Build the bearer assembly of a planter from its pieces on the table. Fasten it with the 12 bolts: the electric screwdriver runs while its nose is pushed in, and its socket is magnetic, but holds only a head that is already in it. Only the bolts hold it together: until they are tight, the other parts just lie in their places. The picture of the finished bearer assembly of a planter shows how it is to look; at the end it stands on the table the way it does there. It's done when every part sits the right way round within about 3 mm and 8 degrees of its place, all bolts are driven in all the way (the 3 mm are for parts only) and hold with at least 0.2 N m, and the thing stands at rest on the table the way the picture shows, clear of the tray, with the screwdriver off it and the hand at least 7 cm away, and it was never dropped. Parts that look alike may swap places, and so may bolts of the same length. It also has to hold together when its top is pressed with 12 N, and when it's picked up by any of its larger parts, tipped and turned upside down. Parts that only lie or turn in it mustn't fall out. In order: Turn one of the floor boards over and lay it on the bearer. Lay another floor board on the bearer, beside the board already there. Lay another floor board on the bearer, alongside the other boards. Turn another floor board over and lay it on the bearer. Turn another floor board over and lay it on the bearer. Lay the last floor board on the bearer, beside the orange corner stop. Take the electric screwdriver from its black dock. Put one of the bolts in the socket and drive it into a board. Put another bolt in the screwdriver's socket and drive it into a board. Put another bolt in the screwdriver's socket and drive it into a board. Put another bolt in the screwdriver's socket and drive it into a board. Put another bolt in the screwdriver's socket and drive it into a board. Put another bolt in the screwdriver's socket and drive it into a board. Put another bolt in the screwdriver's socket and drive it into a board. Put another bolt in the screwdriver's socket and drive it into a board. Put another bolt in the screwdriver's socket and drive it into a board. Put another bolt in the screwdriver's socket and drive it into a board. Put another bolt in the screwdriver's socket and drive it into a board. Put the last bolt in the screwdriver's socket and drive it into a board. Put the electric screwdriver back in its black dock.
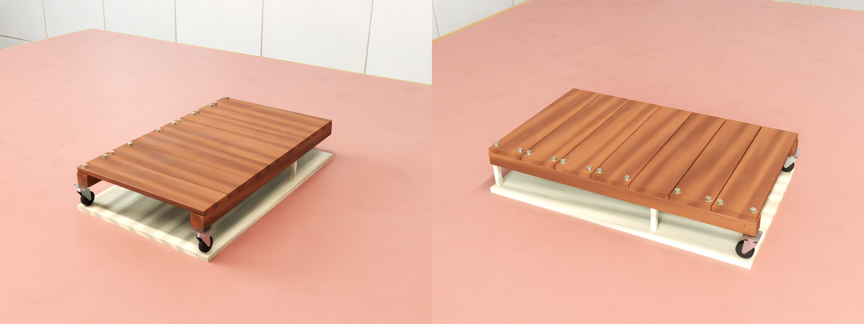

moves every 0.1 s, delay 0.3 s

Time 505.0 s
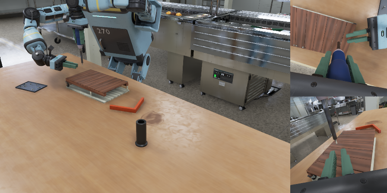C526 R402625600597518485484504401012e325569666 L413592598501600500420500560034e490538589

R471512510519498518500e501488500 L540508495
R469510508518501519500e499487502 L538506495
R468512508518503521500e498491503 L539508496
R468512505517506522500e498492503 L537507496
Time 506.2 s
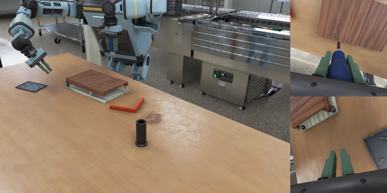C526 R359636609552585511440545434012e322556672 L455599592500600500420500560034e532545591

R463507494499524523500e496503505 Le500501500
R470509496498520518500e497505503 L499501500
R478511496497515513500 L499504499
R489517500499508507500 L501508500
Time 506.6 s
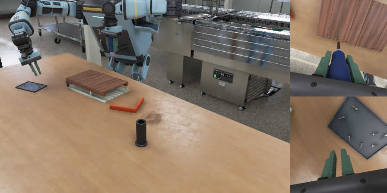C526 R342640607521598505410521462012e320555674 L455601593501600500420500560034e532546591

R497510498 L500503500
R500508500 L501504501
L500502501
L500501500
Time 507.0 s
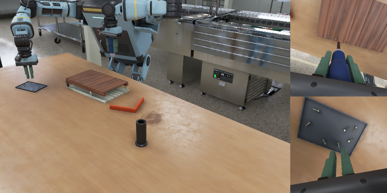C526 R332645606501600500401501483012e320557674 L455602592500600500420500560034e532547590

L500500500
hold
hold
hold
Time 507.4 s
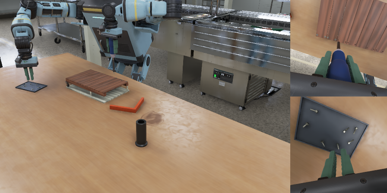C526 R332647606501600500401501483012e320558674 L455603593500600500420500560034e532548590

hold
hold
hold
hold
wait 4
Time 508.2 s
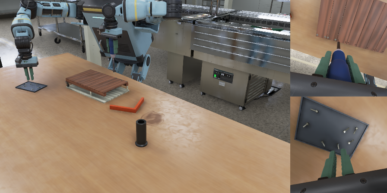C526 R332647606501600500401501483012e320558674 L455603593500600500420500560034e532548590

hold
hold
hold
hold
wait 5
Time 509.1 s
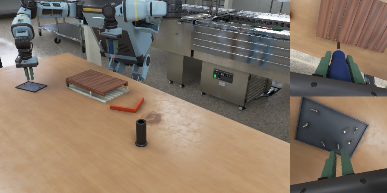C526 R332647606501600500401501483012e320558674 L455603593500600500420500560034e532548590

hold
hold
hold
hold
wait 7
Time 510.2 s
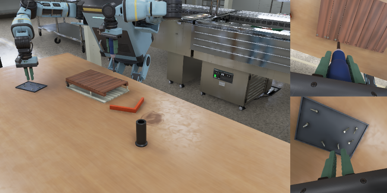C526 R332647606501600500401501483012e320558674 L455603593500600500420500560034e532548590

hold
hold
hold
hold
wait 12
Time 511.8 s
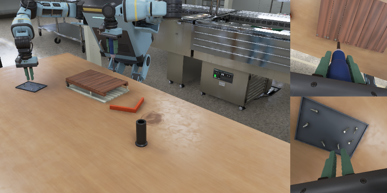C526 R332647606501600500401501483012e320558674 L455603593500600500420500560034e532548590

hold
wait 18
R500501500501500501495 L500500500
R501503499 L500503500
R501506499500499500500e499509500 L501506499
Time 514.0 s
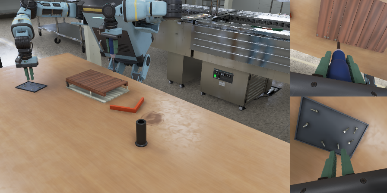C526 R332647606501600500401501483012e320558674 L455603593500600500420500560034e532548590

R499507500500498500500 L501508499
R498507501500498500500e498509501 L500508500
R499506501 L500506500
R499503501500499500500 L500502500
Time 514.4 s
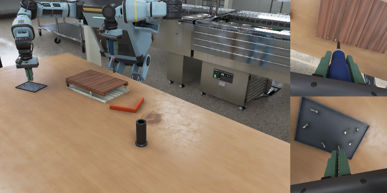C526 R333648605500600500402500482004e320559673 L456605592501600500420500560034e533548590

hold
L500500500
hold
hold
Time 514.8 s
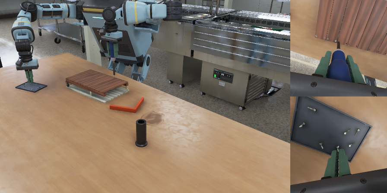C526 R332650606500600500402500480004e320562674 L456608592500600500420500560034e533550590

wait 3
L501501501
L501503501
L500504500
L500504499
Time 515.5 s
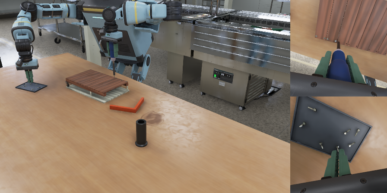C526 R332651606500600500402500480004e320562674 L456608592500600500420500560034e533550590

L500504500
L500504500
L500503500
L500502500
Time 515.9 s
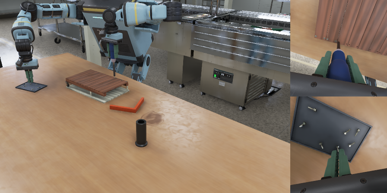C526 R332651606500600500402500480004e320562674 L456610592501600500420500561034e533551590

L500503500
L500504500
hold
L500499500
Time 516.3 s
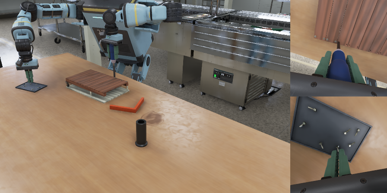C526 R332651606500600500402500480004e320562674 L456611592501600500420500561034e533551589

hold
hold
hold
hold
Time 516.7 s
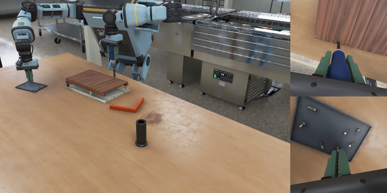C526 R332651606500600500402500480004e320562674 L456611593501600500420500560034e533551589

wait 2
L500502500
L499504500
L499505500
L500505500
L500505500
hold
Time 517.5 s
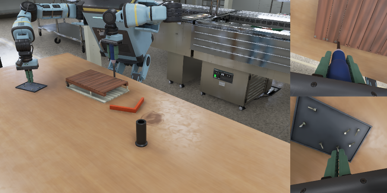C526 R332651606500600500402500480004e320562674 L456611593501600500420500560034e532552589

hold
hold
hold
L500504500e501515497
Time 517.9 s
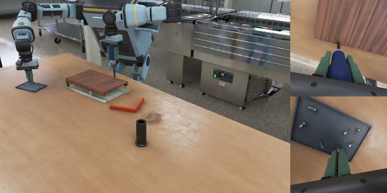C526 R332651606500600500402500480004e320562674 L456612593501600500420501560034e532552589

L500505500
R500503499
R501507499 L500505500
R501503497 L500505500
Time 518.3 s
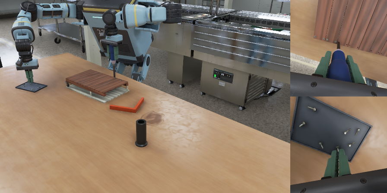C526 R332650606500600500402500480004e320561673 L456612593501600500420501561034e532554589

R501501496
R501500495
R501500495 L500505500
hold
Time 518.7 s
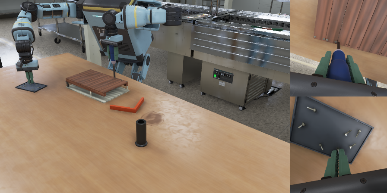C526 R332652605500600500402500480004e321562672 L456612593501600500420501560034e532555589

R500500499500500500505 L500505500
R499500500 L500506500
R499500501
R499502501
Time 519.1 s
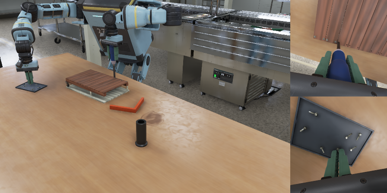C526 R332652604500600500402500480004e321562671 L456612593501600500420501560034e532555588

R500503500
R500503499
R500502499
R500502499
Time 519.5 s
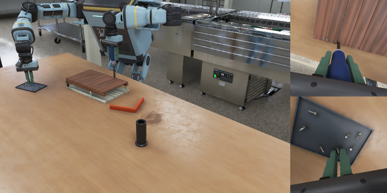C526 R332652604500600500402500480008e321563672 L456613593501600500420501560034e532556588

R500502499
hold
R500503500
R499504500 L500506500
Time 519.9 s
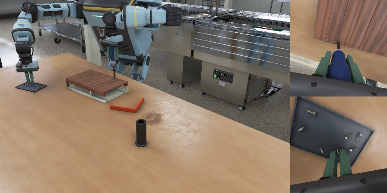C526 R332653604500600500402500480008e321563671 L456613593501600500420501560034e532556588

R500501499
hold
hold
hold
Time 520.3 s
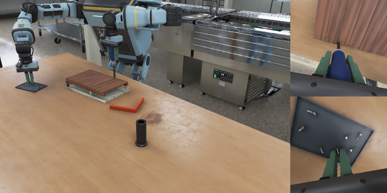C526 R332653604500600500402500480008e321563671 L456613593501600500420501560034e532556588

hold
hold
R500501500500500500497
hold
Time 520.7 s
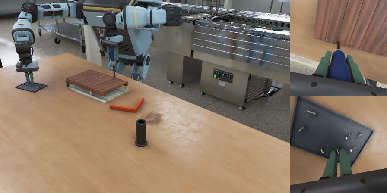C526 R332653604500600500402500480008e321563671 L456613593501600500420501560034e533556588

R499501499500500500497 L500505500
L500506500
hold
R500501500500500500504
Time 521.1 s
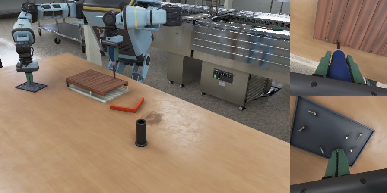C526 R332653604500600500402500480002e321563671 L456613593501600500420501560034e533556588

R500500500
R500496500
R500491499
R500485499
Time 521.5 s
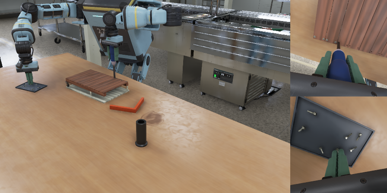C526 R332653604500600500402500480002e321563671 L456613593501600500420501560034e533556588

R500481500
R500480500
R500482499
R500490499
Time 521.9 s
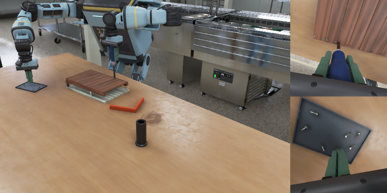C526 R332649604500600500402500480002e321561672 L456613593501600500420501560034e533556588

hold
R500500500
hold
hold
